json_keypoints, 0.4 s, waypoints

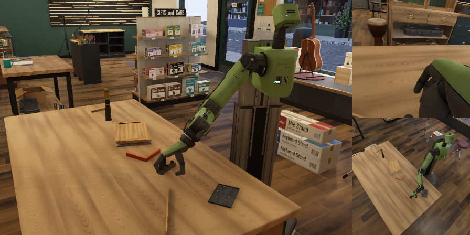R 557 -649 149, 41 -12 -90, -21 -98 4, 25, tips 16 19 107, 16 74 108, 6 44 74, -10 41 66. Base. Camera 1549 -809 750, -92 17 -34, 18 98 1
{"arm": {"points": [507.6, -634.3, 257.2, 561.4, -627.0, 147.9, 552.0, -670.8, 149.5], "thumb": [16.5, 19.2, 106.7], "index": [16.3, 74.4, 107.7], "middle": [6.3, 43.8, 74.4], "ring": [-10.4, 40.6, 66.0]}, "base": [0.0, 0.0, 0.000]}

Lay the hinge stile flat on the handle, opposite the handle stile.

{"arm": {"points": [510.5, -635.2, 180.9, 564.4, -627.2, 71.6, 555.2, -671.0, 73.1], "thumb": [16.4, 19.0, 106.7], "index": [16.5, 74.4, 107.6], "middle": [6.3, 43.8, 74.5], "ring": [-10.4, 40.5, 65.6]}}
